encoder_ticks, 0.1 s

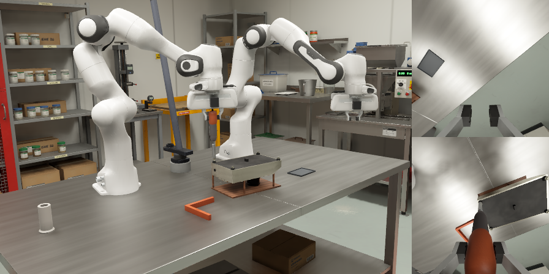R joints 34 -26 11 149 6 56 71, 334 -77 1063, 0 1 -100, 50 87 1, 34. L joints 7 10 -25 120 5 51 -67, 599 535 1010, 0 0 -100, 71 71 0, 24. Camera 1541 -1150 1297, -75 64 -19, 65 76 -3
2437,1755,2177,3743,2116,2689,2858,34,2123,2157,1761,3414,2109,2633,1287,24

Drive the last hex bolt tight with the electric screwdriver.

2436,1757,2177,3743,2116,2687,2857,0,2123,2158,1761,3414,2109,2633,1288,24
